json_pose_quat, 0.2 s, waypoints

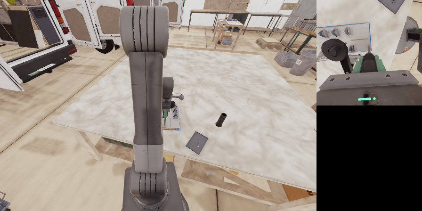R 440 -129 164, 0 -1 -100, -98 18 0, 32. Base. Camera -86 -11 735, 73 -10 -68, -13 -99 0
{"arm": {"position": [0.440, -0.129, 0.164], "rotation": [0.004, 0.642, -0.767, 0.002], "gripper": 0.032}, "base": [0.000, 0.000, 0.000]}

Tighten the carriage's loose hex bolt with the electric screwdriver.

{"arm": {"position": [0.441, -0.128, 0.162], "rotation": [0.004, 0.641, -0.767, 0.002], "gripper": 0.000}}
